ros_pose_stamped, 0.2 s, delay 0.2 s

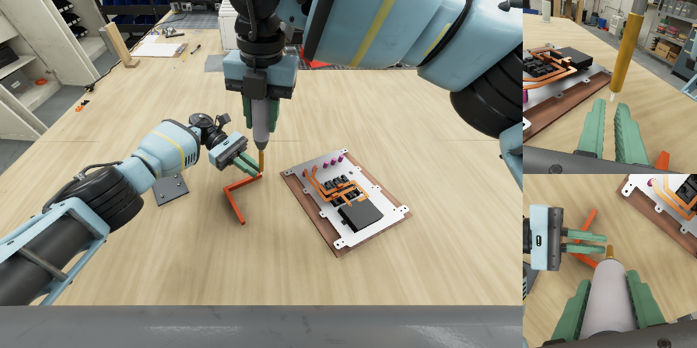R 519 0 273, 0 0 -100, -26 -96 0, 36. L 531 16 106, -60 -78 -19, -79 61 0, 12. Base. Head 0 52. Camera 198 0 519, 61 0 -79, 0 -100 0
right_pose: {position: {x: 0.5189, y: 0.0000, z: 0.2733}, orientation: {x: 0.991, y: -0.132, z: -0.001, w: 0.001}}
right_gripper: {position: 0.0358}
left_pose: {position: {x: 0.5310, y: 0.0163, z: 0.1063}, orientation: {x: 0.342, y: -0.693, z: 0.280, w: 0.570}}
left_gripper: {position: 0.0117}
base: {forward: 0.0000, left: 0.0000, turn_left: 0.000}
head: {pan: -0.001, tilt: 0.909}

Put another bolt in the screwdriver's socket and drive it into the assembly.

right_pose: {position: {x: 0.5252, y: -0.0452, z: 0.2707}, orientation: {x: 0.991, y: -0.133, z: -0.001, w: 0.001}}
right_gripper: {position: 0.0196}
left_pose: {position: {x: 0.5495, y: 0.0851, z: 0.0986}, orientation: {x: 0.393, y: -0.765, z: 0.210, w: 0.465}}
base: {forward: 0.0001, left: -0.0002, turn_left: 0.000}
